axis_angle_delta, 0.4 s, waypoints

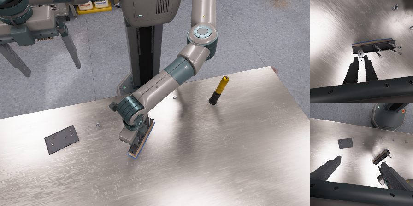R 505 -400 498, 0 0 -100, 0 100 0, 128. L 652 -204 159, 0 0 -100, -76 65 0, 18. Camera 922 -217 922, -48 15 -87, 25 97 3

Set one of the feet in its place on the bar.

right position: 0.0 0.0 0.0
left position: -0.1 0.0 -0.1; gripper: 0.0
